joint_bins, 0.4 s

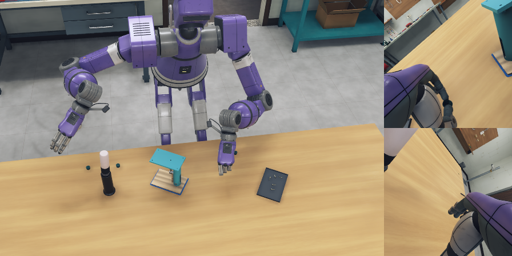R joints 14 67 29 126 32 -99 32, 391 -513 188, -18 -38 -91, 88 -48 3, 96, tips 15 -12 123, 21 105 125, 4 106 125, -13 106 122. L joints 57 25 -38 114 19 -83 31, 521 76 52, 4 -1 -100, -97 25 -4, 4, tips 18 -33 106, 18 -60 107, 6 -45 63, -10 -43 55. Torso joints 380. Base. Camera 1502 -246 1362, -68 13 -72, 17 99 3

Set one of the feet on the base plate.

128 128 128 128 128 128 128 255 128 128 128 128 128 128 128 128 128 128 128 128 159 90 115 114 120 96 135 0 128 127 127 128 129 128 128 128 128 128 128 128 128 128 128 128
